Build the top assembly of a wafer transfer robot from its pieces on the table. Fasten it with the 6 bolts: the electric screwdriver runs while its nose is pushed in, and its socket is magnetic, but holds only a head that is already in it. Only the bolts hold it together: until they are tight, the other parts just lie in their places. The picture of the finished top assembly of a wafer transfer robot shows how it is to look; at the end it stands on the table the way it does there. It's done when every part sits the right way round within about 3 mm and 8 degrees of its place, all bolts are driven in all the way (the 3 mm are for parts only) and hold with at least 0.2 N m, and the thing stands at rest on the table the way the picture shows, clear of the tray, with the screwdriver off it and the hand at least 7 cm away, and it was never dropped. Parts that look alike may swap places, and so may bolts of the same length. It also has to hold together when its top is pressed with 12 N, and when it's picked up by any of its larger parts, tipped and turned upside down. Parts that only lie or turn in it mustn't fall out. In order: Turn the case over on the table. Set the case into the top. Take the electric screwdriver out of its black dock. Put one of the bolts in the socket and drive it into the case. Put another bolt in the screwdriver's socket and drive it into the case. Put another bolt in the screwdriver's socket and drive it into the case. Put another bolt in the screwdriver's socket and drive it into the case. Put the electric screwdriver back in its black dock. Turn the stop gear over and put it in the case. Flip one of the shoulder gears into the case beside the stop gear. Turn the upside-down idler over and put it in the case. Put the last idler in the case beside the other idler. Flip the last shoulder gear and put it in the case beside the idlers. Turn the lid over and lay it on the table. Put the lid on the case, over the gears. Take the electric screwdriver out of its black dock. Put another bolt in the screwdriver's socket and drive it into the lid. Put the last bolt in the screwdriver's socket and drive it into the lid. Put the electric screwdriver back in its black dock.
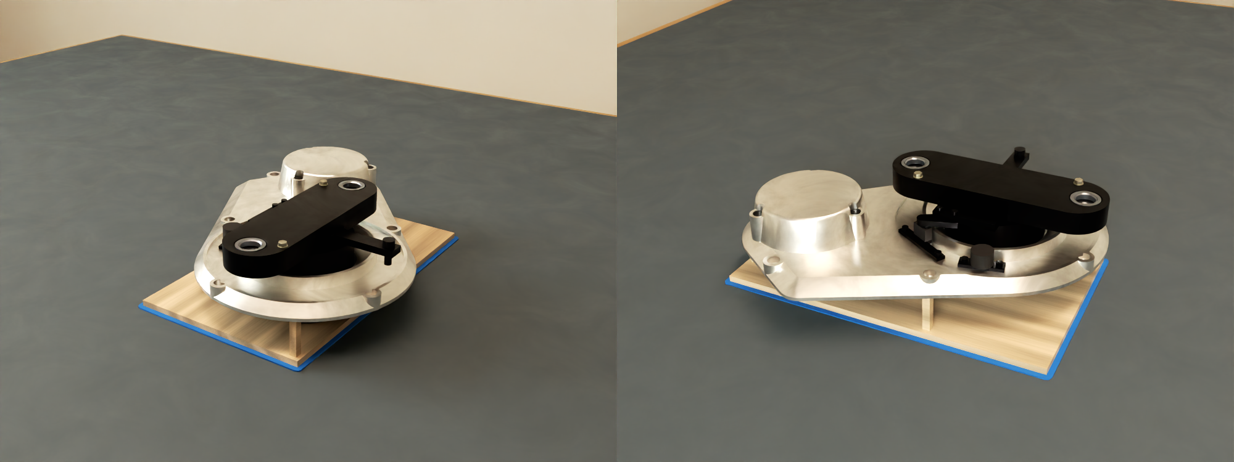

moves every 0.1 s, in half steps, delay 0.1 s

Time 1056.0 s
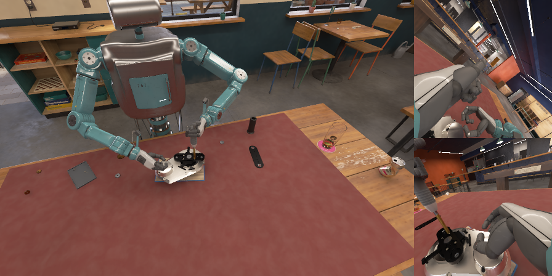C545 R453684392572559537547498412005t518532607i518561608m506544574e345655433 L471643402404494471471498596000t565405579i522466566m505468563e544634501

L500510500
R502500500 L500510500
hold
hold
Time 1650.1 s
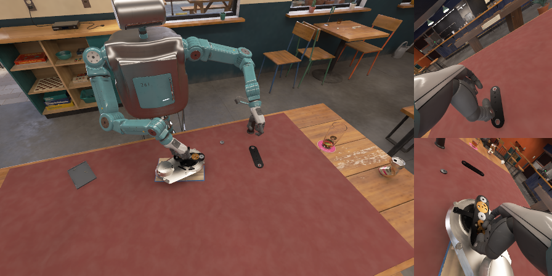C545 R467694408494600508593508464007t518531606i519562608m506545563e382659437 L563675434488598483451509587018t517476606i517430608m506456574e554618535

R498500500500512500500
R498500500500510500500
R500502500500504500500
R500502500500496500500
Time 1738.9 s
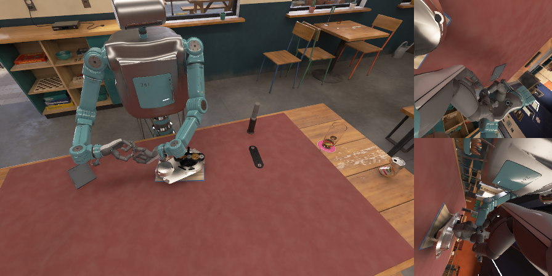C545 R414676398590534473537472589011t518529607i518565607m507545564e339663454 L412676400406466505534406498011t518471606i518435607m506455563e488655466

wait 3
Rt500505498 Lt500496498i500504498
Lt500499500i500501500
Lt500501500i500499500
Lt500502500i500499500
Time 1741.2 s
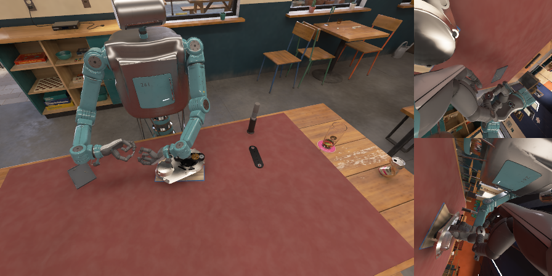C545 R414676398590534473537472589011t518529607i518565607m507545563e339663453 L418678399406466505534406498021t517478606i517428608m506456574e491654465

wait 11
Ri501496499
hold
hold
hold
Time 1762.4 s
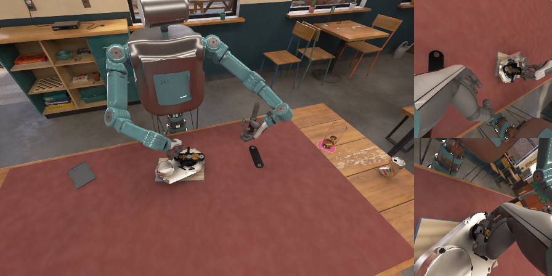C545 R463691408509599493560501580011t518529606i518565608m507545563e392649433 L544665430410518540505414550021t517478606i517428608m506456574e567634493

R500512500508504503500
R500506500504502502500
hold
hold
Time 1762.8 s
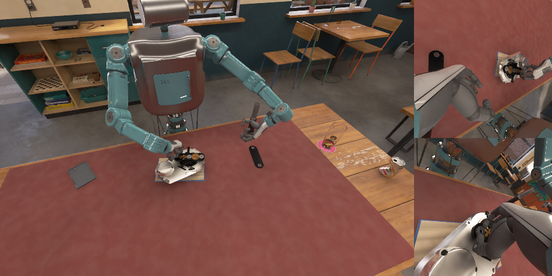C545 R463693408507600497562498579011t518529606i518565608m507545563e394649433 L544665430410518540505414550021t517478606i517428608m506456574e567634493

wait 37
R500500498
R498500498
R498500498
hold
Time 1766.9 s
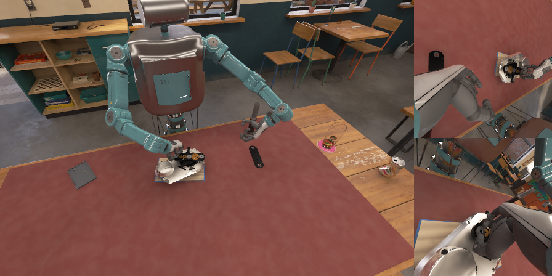C545 R463693408507600497562498579011t518529606i518565608m507545563e394649432 L544665430410518540505414550021t517478606i517428608m506456574e567634493

hold
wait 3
Rt501506498
hold
hold
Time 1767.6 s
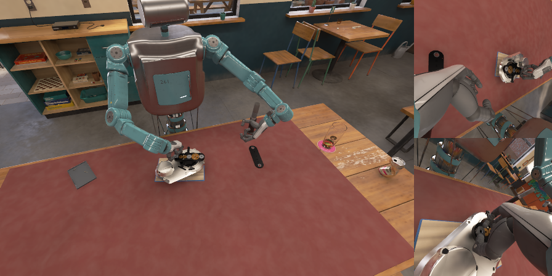C545 R463693407507600497562498579011t518529607i518565608m507545563e394649432 L544665430410518540505414550021t517478606i517428608m506456574e567634493

hold
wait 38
R502500500
hold
R502500498
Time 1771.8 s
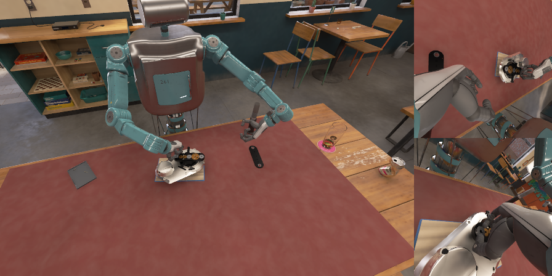C545 R463693408507600497562498579011t518529607i518565608m507545563e394649432 L544665430410518540505414550021t517478606i517428608m506456574e567634493

hold
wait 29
Rt500506497
hold
hold
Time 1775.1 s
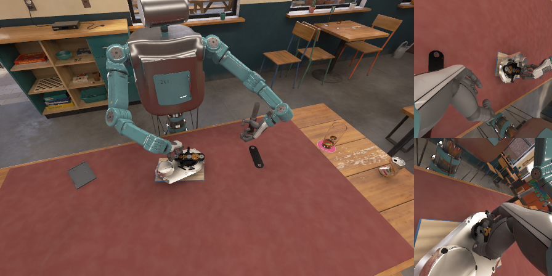C545 R463693407507600497562498579011t518529607i518565608m507545563e394649432 L544665430410518540505414550021t517478606i517428608m506456574e567634493

hold
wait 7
R500500502
hold
hold
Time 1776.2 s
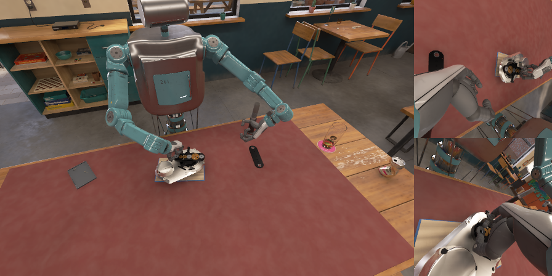C545 R463693408507600497562498579011t517529606i518565608m507545563e394649432 L544665430410518540505414550021t517478606i517428608m506456574e567634493

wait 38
R500502500
hold
hold
hold
R500502500
hold
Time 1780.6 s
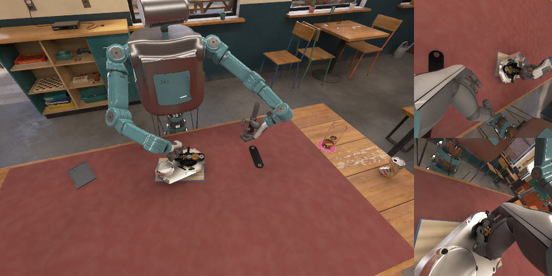C545 R463694408507600497562498579011t517529606i518565608m507545563e394649432 L544665430410518540505414550021t517478606i517428608m506456574e567634493

R500502500500498500500
R500502500500494500500
R500502500500494500500
R500500502500498500500t501506498
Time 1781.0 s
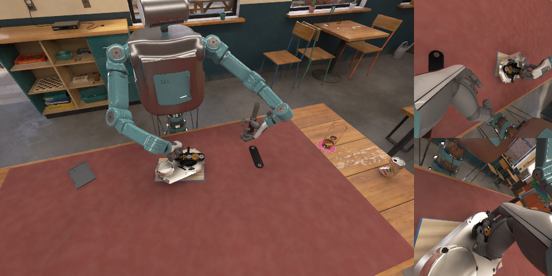C545 R463694408507600497560498580011t517529606i518565608m507545563e395649432 L544665430410518540505414550021t517478606i517428608m506456574e567634493

R500502502500504500500
R498502500500510500500
R498502498500510500500
R500502498500506500500
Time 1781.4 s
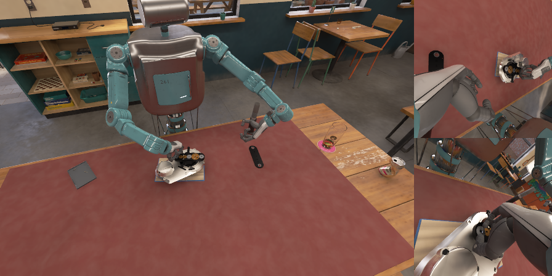C545 R463694408507600497563498578011t518529607i518565608m507545563e394649433 L544665430410518540505414550021t517478606i517428608m506456574e567634493

R500502500500500500500
R500502500500494500500
hold
hold
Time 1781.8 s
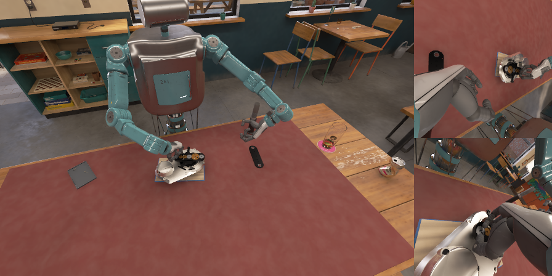C545 R463695408507600497562498578011t518529607i518565608m507545563e394650433 L544665430410518540505414550021t517478606i517428608m506456574e567634493

hold
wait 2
Re506506504
hold
hold
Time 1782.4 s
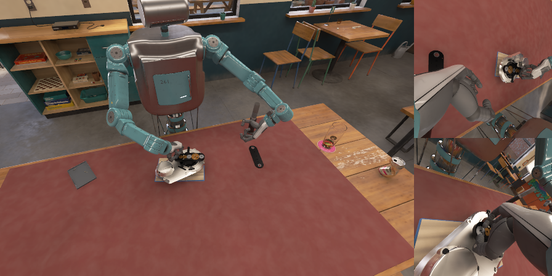C545 R463695408507600497562498578011t518529607i518565608m507545563e395650433 L544665430410518540505414550021t517478606i517428608m506456574e567634493

hold
hold
hold
hold
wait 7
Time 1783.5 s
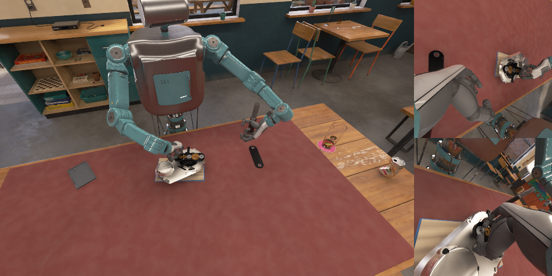C545 R463695408507600497562498578011t518529607i518565608m507545563e395650433 L544665430410518540505414550021t517478606i517428608m506456574e567634493

hold
hold
hold
hold
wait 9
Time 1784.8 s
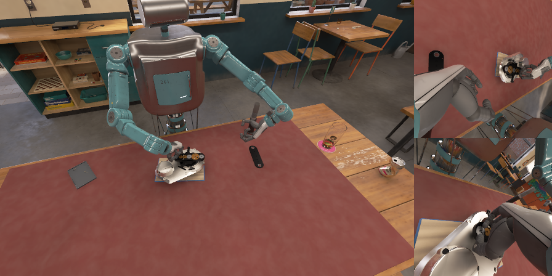C545 R463695408507600497562498578011t518529607i518565608m507545563e395650433 L544665430410518540505414550021t517478606i517428608m506456574e567634493

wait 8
Ri501495498
Rt500503499i500497499
Rt500499500i499500500
Ri500501500
Rt500498500i500502500
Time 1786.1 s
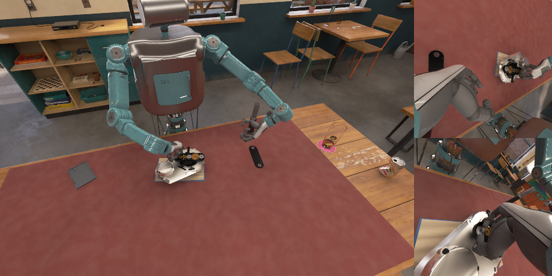C545 R463695408507600497562498578011t518529607i518565608m507545563e395650433 L544665430410518540505414550021t517478606i517428608m506456574e567634493

Rt500497500i500503500
Rt500496500i500504500
Ri500504500
Rt500499500
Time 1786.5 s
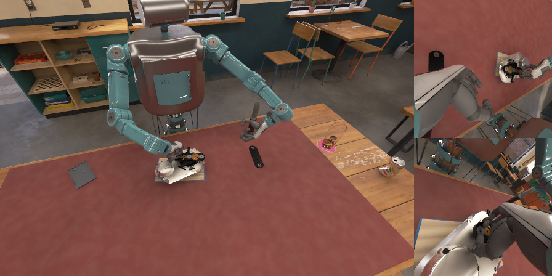C545 R463695407507600497562498578015t518526606i518567607m507545563e395650433 L544665430410518540505414550021t517478606i517428608m506456574e567634493

Rt499497500i499506500m500499503
Ri499505501m500500506
Ri498505501m500500506
Rm500500506
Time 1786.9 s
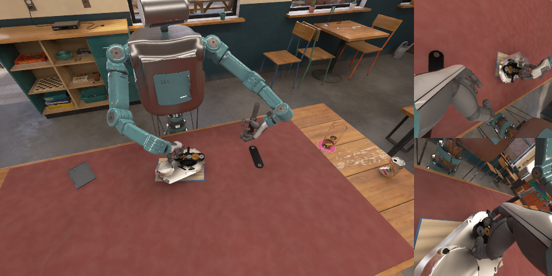C545 R463695408507600497562498578021t517523606i517572607m507544567e395650433 L544665430410518540505414550021t517478606i517428608m506456574e567634493

R500498500t500499500m500499505
R500494500m500499505
R500488500
R500482500i500498500
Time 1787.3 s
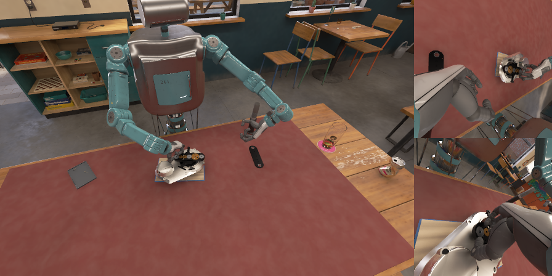C545 R463694408507600497562498578022t517522606i516575608m507543573e395650433 L544665430410518540505414550021t517478606i517428608m506456574e567634493

R500486500
R502492498
hold
R500500500
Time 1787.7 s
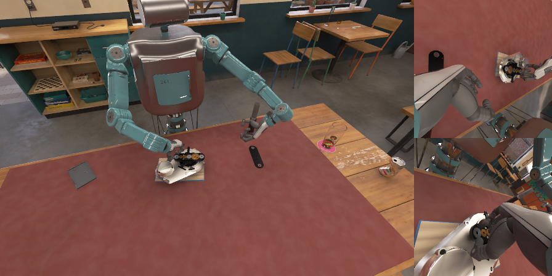C545 R463691407507600497562498578022t517521606i516573608m507543574e394649433 L544665430410518540505414550021t517478606i517428608m506456574e567634493

Ri500499500
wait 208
Lt500501500
R496496498 L500486500502498496500
R492490497 L500468498507498493500i500499500
R484486495500502500500 L502452498511496485500t500501500
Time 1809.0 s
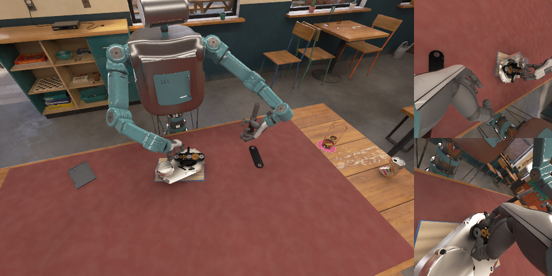C545 R463691407507600497562498578021t517522606i517572608m507543574e394649433 L543664430410518540504413550022t517478606i517428608m506456574e567633493

R480484494500506498500 L504446498516492477500t500501500i500498500e518464500
R476484494502510498500 L506440497518492473500e522448496
R472484494502512498500 L510438495520492472500t500502500e521436488
R469484491502514498500 L517440493520490472500e515432483
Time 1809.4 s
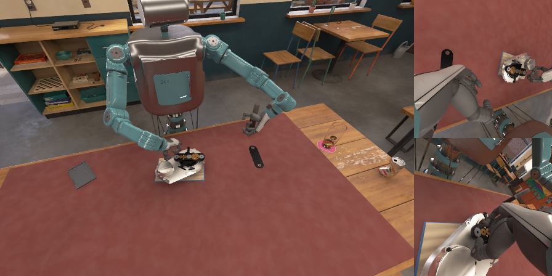C545 R459688406508600497565497576021t517522606i517572608m507543574e390649433 L544654430412527538489409540023t517479606i517426608m506456574e571626493

R467482489502516496500 L525444494520490472500t499502500i499499500e508432479
R465480489502518496500 L535458493519490469500e502438476
R461484489502518498500 L543476490517490467500e498446474
R461484489500518498500 L545498486515488467500i500499500e496456480
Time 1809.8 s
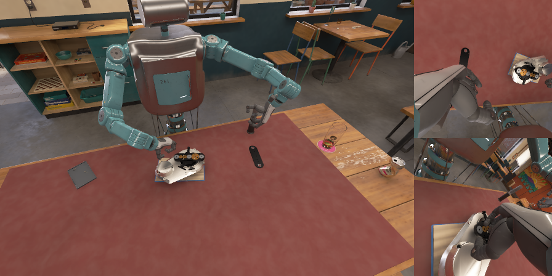C545 R452684404509600498573495568021t517522606i517572608m507543574e383650434 L550643429416540537467409525026t516481606i516425608m506456574e573612488

R461482489500518496500 L545518488511488467500t500501500i500499500e495464484
R461482489502518496500 L543534490509488467500i500499500
R461486489502518498500 L537542489509488467500t500501500i500499500
R463488489502518498500 L529548490509488465500t500501500i500499500
